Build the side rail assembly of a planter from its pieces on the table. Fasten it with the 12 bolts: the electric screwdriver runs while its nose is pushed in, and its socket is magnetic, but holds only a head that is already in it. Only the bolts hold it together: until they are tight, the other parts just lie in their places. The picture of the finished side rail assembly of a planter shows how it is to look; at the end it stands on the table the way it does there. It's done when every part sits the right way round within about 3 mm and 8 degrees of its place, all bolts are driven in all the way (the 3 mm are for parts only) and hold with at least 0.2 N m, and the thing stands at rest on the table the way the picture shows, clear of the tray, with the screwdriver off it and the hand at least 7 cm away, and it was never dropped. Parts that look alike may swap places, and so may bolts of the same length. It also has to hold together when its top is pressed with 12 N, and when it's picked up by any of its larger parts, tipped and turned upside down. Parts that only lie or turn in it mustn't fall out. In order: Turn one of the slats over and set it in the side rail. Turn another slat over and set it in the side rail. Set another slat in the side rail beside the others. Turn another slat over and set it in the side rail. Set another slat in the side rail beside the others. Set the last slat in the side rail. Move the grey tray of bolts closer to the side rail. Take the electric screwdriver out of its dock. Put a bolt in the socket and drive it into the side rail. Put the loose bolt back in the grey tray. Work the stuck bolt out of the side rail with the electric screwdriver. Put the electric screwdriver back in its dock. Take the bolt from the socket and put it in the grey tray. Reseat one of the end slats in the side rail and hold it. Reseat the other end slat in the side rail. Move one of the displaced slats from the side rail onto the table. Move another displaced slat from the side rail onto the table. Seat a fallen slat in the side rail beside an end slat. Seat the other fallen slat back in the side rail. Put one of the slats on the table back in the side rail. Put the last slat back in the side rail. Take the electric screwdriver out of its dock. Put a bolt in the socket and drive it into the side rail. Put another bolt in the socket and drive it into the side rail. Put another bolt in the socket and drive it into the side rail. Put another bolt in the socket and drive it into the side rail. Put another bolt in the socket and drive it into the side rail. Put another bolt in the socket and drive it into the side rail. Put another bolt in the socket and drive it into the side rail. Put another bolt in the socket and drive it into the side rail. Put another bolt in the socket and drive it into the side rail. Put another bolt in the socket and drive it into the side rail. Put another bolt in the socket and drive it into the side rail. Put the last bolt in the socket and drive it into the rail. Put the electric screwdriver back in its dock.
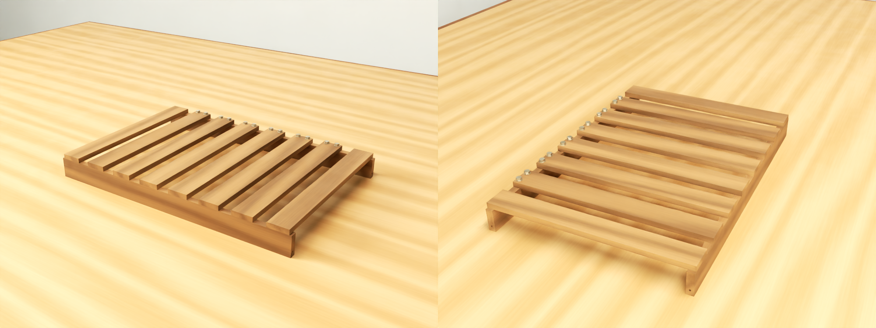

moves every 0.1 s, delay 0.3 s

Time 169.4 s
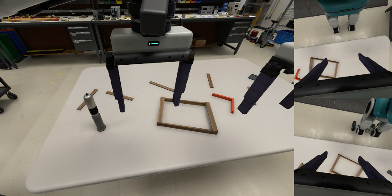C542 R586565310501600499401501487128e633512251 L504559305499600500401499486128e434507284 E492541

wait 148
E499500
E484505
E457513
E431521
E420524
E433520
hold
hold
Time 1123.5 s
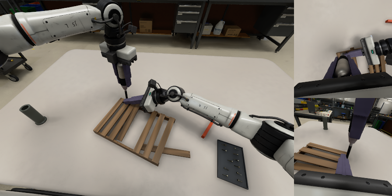C548 R471618347415546525529501596000e582575279 L473590350502600503587499450036e413526303 E506548

hold
hold
hold
hold
L500500500
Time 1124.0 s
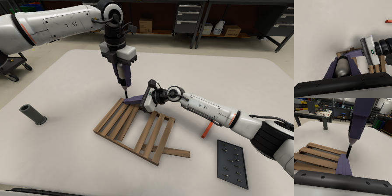C548 R471618347415546525529501596000e582575279 L473590350502600503587499450036e413526303 E506548

hold
L500499501
L500498501
hold
hold
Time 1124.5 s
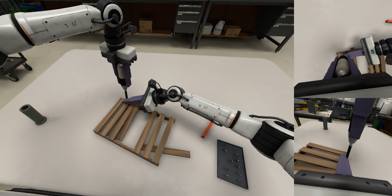C548 R471618347415546525529501596000e582575279 L473590350503600503587499450036e413526303 E506548

L500497501
hold
hold
hold
hold
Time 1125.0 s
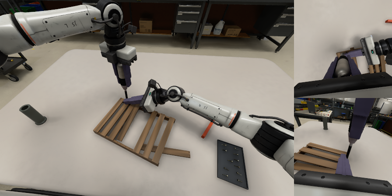C548 R471618346415546525529501596000e582575279 L473590350503600502587499450036e413526303 E506548

hold
L500497501501500499500
hold
hold
hold
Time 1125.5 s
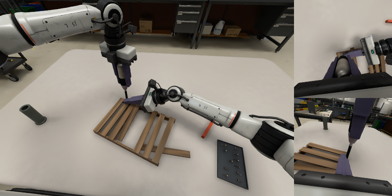C548 R471618346415546525529501596000e582575279 L473590350503600502587499450036e413526303 E506548

hold
hold
hold
hold
hold
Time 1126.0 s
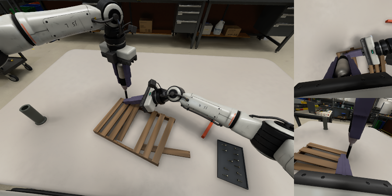C548 R471618346415546525529501596000e582575279 L473590350502600502587499450036e413526303 E506548

hold
hold
hold
hold
hold
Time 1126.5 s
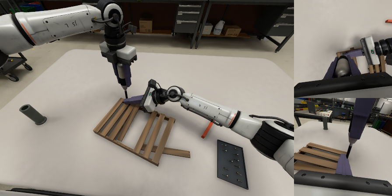C548 R471618346415546525529501596000e582575279 L473590350502600502587499450036e413526303 E506548

hold
hold
hold
hold
hold
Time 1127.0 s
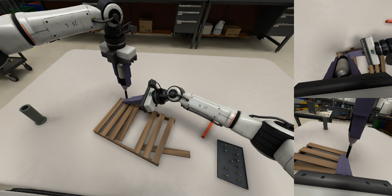C548 R471618346415546525529501596000e582575279 L473590350502600502587499450036e413526303 E506548

hold
hold
hold
hold
hold
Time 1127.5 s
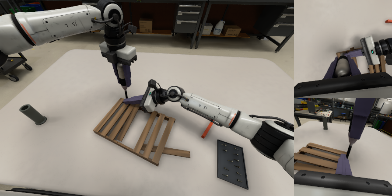C548 R471618346415546525529501596000e582575279 L473590350502600502587499450036e413526303 E506548

hold
hold
hold
hold
hold
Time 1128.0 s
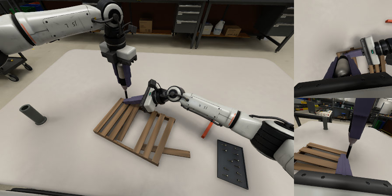C548 R471618346415546525529501596000e582575279 L473590350502600502586499450036e413526303 E506548

hold
hold
hold
hold
hold
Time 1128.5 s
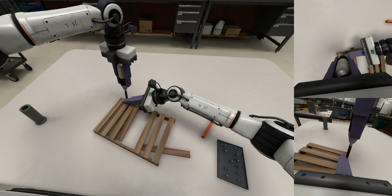C548 R471618346415546525529501596000e582575279 L473590350502600502587499450036e413526303 E506548

hold
hold
hold
hold
hold
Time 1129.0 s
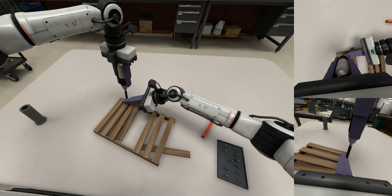C548 R471618346415546525529501596000e582575279 L473590350502600502587499450036e413526303 E506548

hold
hold
hold
hold
hold
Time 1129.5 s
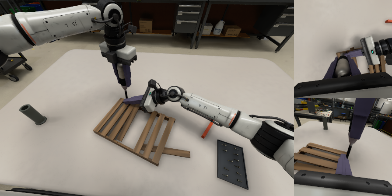C548 R471618346415546525529501596000e582575279 L473590350502600502587499450036e413526303 E506548

hold
hold
hold
hold
hold
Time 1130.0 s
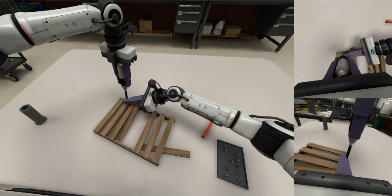C548 R471618346415546525529501596000e582575279 L473590350502600502587499450036e413526303 E506548

hold
hold
hold
hold
hold
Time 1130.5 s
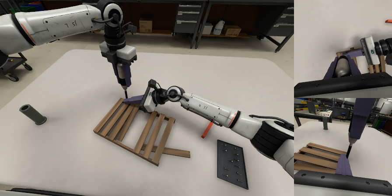C548 R471618346415546525529501596000e582575279 L473590350502600502587499450036e413526303 E506548

hold
hold
hold
hold
hold
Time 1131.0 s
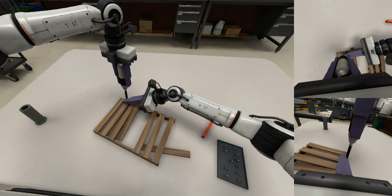C548 R471618346415546525529501596000e582575279 L473590350502600502587499450036e413526303 E506548

hold
hold
hold
hold
hold
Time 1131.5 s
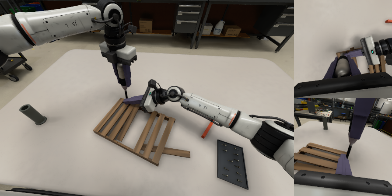C548 R471618346415546525529501596000e582575279 L473590350502600502587499450036e413526303 E506548

hold
hold
hold
hold
hold
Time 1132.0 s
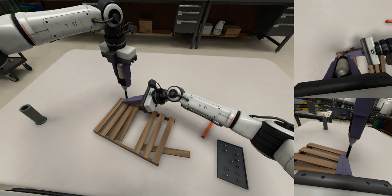C548 R471618346415546525529501596000e582575279 L473590350502600502587499450036e413526303 E506548

hold
hold
hold
hold
L500498501
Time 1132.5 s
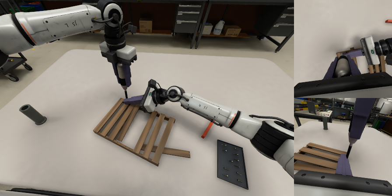C548 R471618346415546525529501596000e582575279 L473590350502600502587499450036e413526303 E506548

R502515498 L500499501
R502514498
R503513498 L500500501
R503511498
R502508498
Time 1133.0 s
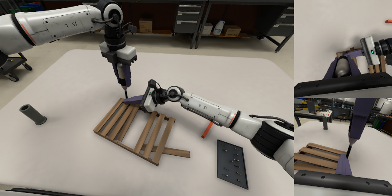C548 R471618346415546525529501596000e582575279 L473591350502600503586499450036e413526303 E506548

R502506498
R502503498
R503500498
R504497499
R507491498
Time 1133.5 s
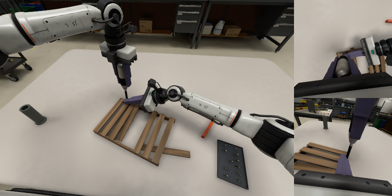C548 R471618346416548525529501596000e583574279 L474590350502600502587499450036e413526302 E506548

R510487496
R512486495
R511487496
R508490496
R505493497
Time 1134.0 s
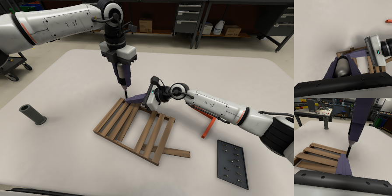C548 R475614344417549525529501596000e586571279 L473590350502600502587499450036e413525302 E506548

R503497499
hold
hold
R500500500
hold
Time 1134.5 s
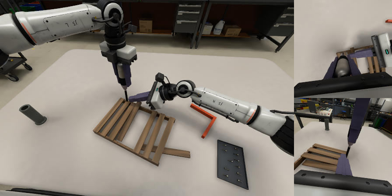C548 R479610343417549525529501596000e591569278 L473590350502600502587499450036e413525302 E506548

hold
hold
hold
hold
hold
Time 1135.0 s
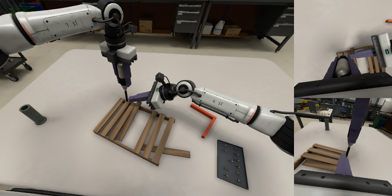C548 R479610343416549525529501596000e591569278 L473590350502600502587499450036e413526302 E506548

hold
hold
hold
hold
hold
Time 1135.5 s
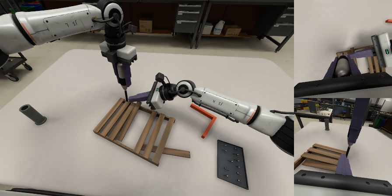C548 R479610343416549525529501596000e591569278 L473590350502600502587499450036e413526302 E506548

hold
hold
hold
hold
hold
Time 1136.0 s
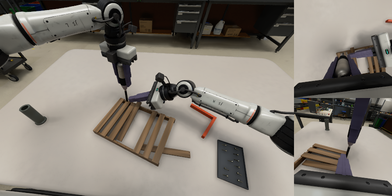C548 R479610343416549525529501596000e591569278 L473590350502600502587499450036e413526302 E506548

hold
hold
hold
hold
hold
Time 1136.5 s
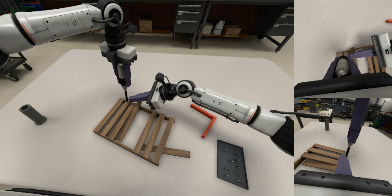C548 R479610343416549525529501596000e591569278 L473590350502600502587499450036e413526302 E506548

hold
hold
hold
hold
hold
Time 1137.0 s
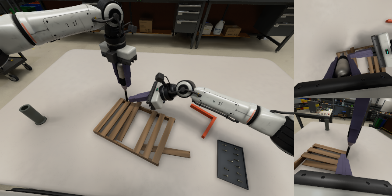C548 R479610343416549525529501596000e591569278 L473590350502600502587499450036e413526302 E506548

hold
hold
hold
hold
hold
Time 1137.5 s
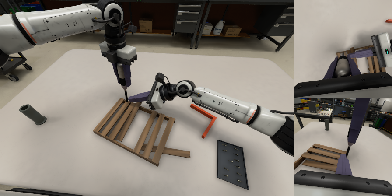C548 R479610343416549525529501596000e591569278 L473590350502600502587499450036e414526302 E506548

hold
hold
hold
hold
hold
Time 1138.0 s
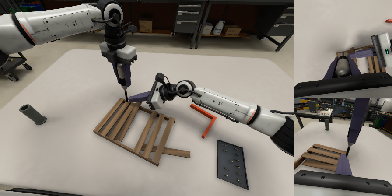C548 R479610343416549525529501596000e591569278 L473590350502600502587499450036e413526302 E506548

hold
hold
hold
hold
hold
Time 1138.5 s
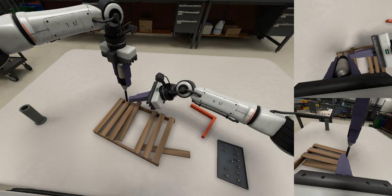C548 R479610343416549525529501596000e591569278 L473590350502600502587499450036e414526302 E506548

hold
hold
hold
hold
hold
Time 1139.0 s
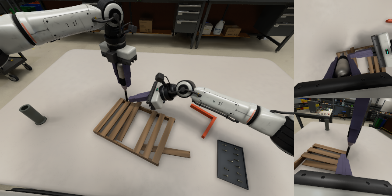C548 R479610343416549525529501596000e591569278 L473590350502600502587499450036e413526302 E506548

hold
hold
hold
hold
hold
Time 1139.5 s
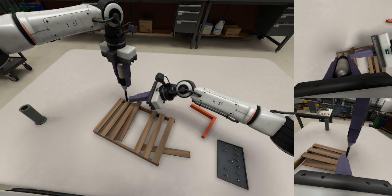C548 R479610343416549525529501596000e591569278 L473590350502600502587499450036e414526302 E506548

hold
hold
hold
hold
hold
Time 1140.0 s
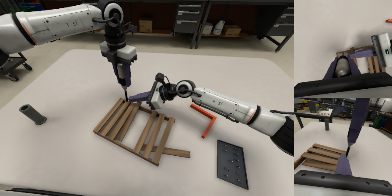C548 R479610343416549525529501596000e591569278 L473590350502600502587499450036e414526302 E506548

hold
hold
hold
hold
hold
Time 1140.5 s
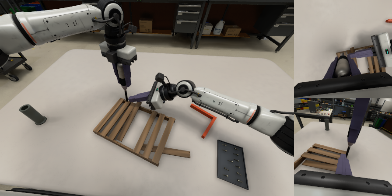C548 R479610343416549525529501596000e591569278 L473590350502600502587499450036e414526302 E506548

hold
hold
hold
hold
hold
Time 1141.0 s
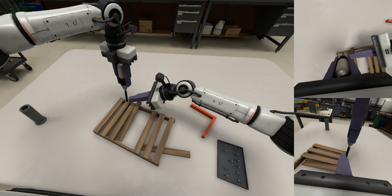C548 R479610343416549525529501596000e591569278 L473590350502600502587499450036e414526302 E506548

hold
hold
hold
hold
hold
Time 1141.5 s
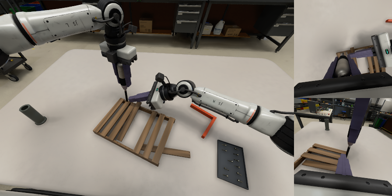C548 R479610343416549525529501596000e591569278 L473590350502600502587499450036e414526302 E506548

hold
hold
hold
hold
hold
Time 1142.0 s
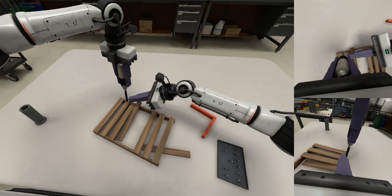C548 R479610343416549525529501596000e591569278 L473590350502600502587499450036e414526302 E506548

hold
hold
hold
hold
hold
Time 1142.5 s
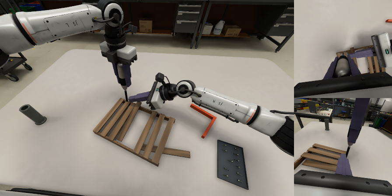C548 R479610343416549525529501596000e591569278 L473590350502600502587499450036e414526302 E506548

hold
hold
hold
hold
hold
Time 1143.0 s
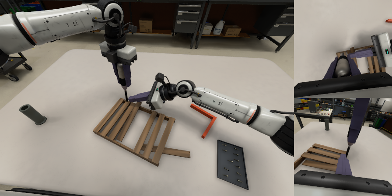C548 R479610343416549525529501596000e591569278 L473590350502600502587499450036e414526302 E506548

hold
hold
hold
hold
hold
